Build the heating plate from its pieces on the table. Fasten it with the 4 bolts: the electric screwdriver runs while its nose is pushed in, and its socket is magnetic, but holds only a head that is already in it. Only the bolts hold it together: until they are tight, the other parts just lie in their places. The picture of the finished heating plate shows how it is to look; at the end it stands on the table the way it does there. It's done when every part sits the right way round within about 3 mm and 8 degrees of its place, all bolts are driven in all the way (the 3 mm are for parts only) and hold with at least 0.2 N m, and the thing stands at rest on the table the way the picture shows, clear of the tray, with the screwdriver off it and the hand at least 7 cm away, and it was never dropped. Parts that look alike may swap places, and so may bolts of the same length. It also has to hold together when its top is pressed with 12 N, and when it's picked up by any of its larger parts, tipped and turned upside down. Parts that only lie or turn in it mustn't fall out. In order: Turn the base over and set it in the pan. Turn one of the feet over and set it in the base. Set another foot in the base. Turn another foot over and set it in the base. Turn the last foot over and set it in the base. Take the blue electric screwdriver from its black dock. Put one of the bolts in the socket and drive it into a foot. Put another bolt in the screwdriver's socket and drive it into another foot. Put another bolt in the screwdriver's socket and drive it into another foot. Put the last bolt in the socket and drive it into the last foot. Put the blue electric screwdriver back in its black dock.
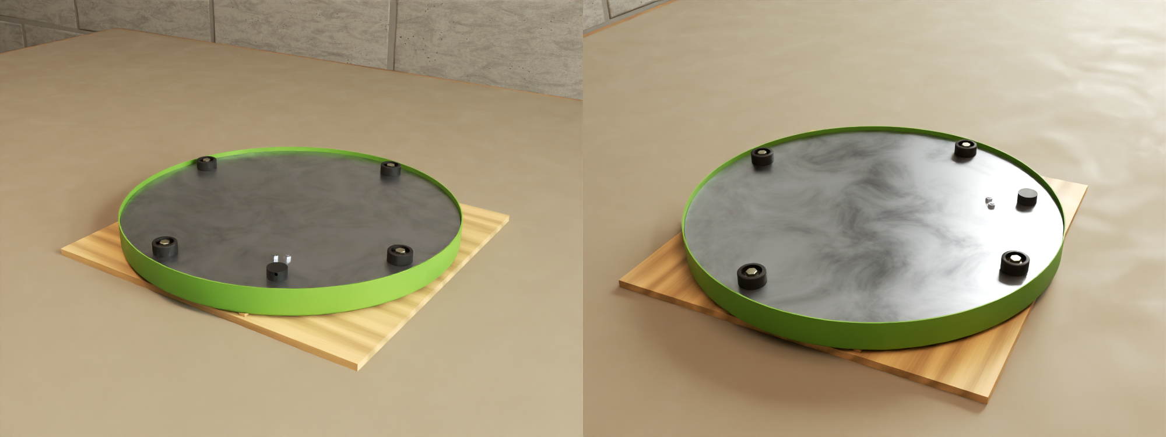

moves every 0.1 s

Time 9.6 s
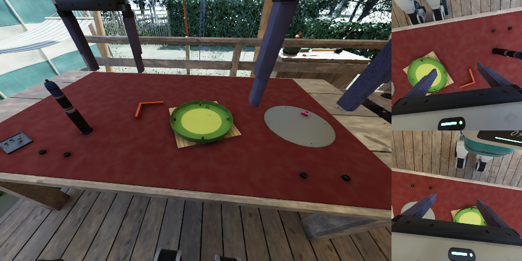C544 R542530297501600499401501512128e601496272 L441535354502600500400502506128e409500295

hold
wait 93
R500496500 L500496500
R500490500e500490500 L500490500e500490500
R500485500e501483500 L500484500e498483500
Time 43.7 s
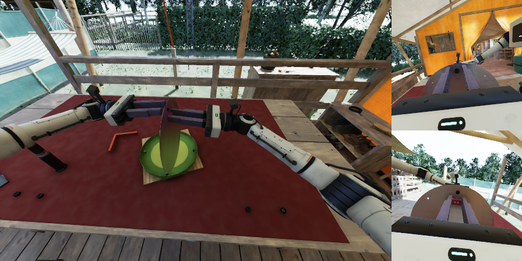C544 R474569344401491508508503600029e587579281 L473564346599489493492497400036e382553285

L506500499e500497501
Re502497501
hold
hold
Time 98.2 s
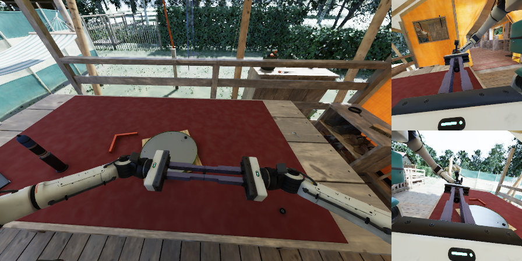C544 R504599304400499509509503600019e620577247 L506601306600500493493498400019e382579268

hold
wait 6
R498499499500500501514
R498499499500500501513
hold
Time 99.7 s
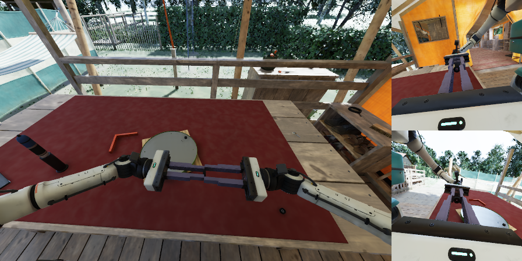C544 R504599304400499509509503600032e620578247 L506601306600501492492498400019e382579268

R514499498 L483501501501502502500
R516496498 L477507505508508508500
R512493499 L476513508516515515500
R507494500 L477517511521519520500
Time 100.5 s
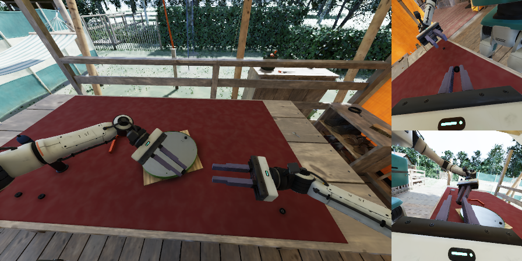C544 R510597303400499509509503600032e623574244 L485614315574557466442528423019e385563284

L478517515522520521500
L477516516522520521500
L477515517522519522500
L477514518522520522500
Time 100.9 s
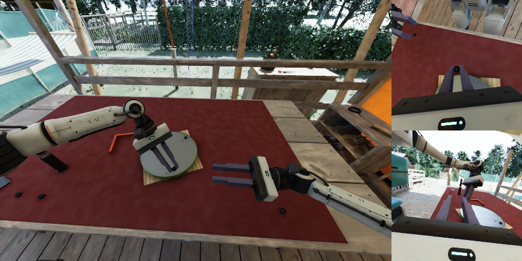C544 R510597303400499509509503600032e623574244 L476620322545584471417527451019e392555293

L478514519522520521500
L478515520522520521500
L478516520521519521500
L484522515516513515500
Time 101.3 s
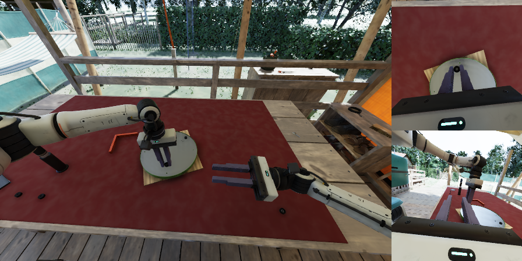C544 R510597303400499509509503600032e623574244 L465627333506600496401505488019e398550299

L492528507508507507500
L497526502503503502500e504506501
L499519501
L500509501
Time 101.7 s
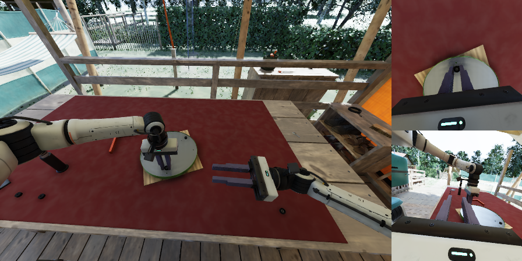C544 R510597303400499509509503600032e623574244 L463637334502600501400502492019e400552299

L500503499
hold
hold
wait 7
L500501497
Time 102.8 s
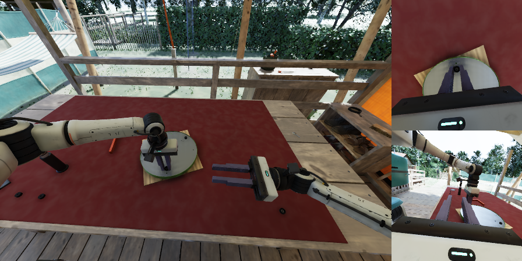C544 R510597303400499509509503600032e623575244 L463637334502600501400502492019e400553299

L501504492
L501507490
L500508493
L499506496500500500514
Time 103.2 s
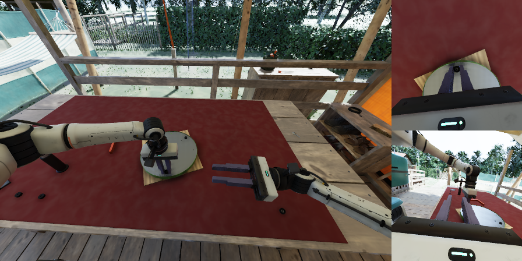C544 R510597303400499509509503600032e623575244 L464640331502600501400502492019e399554298

L500503499500500500507
hold
hold
R500500500
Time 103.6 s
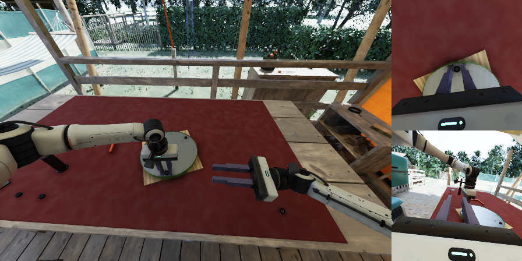C544 R510597303400499509509503600032e623575244 L464641330502600501400502492033e399554298

hold
hold
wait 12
L500498500
L500493500
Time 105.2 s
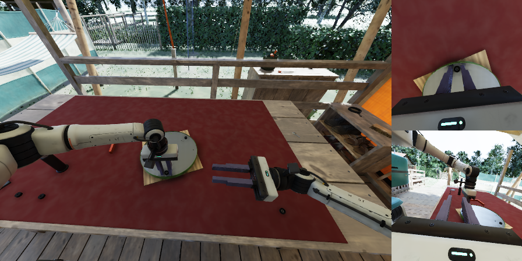C544 R510597303400499509509503600032e623575244 L464640330502600501400502492026e399554298

L499486500
L499479499
L500475499
L500478500
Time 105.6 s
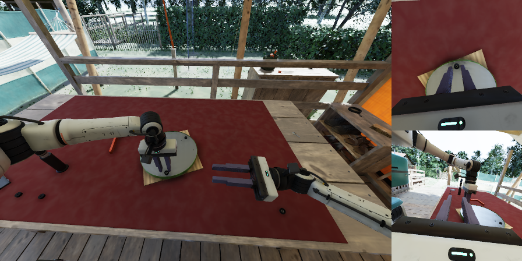C544 R510597303400499509509503600032e623575244 L464632330502600501400502492026e397551298

L500485500
L500493500
L500498500
hold
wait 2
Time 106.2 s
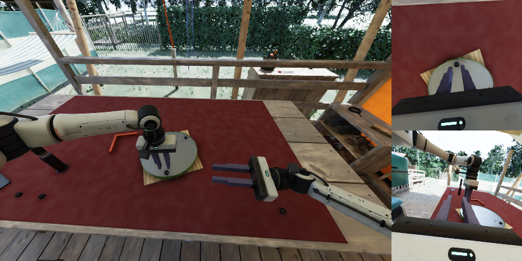C544 R510597303400499509509503600032e623575244 L463628330502600501400502492026e397549298

R501500500 L501500501 B499500495
R505500499500501499500 L506500502500501500500 B496500482
R512500497500504500500 L515500503500504501500 B493500467
R518500496500506500500 L522499504500505501500 B490500453
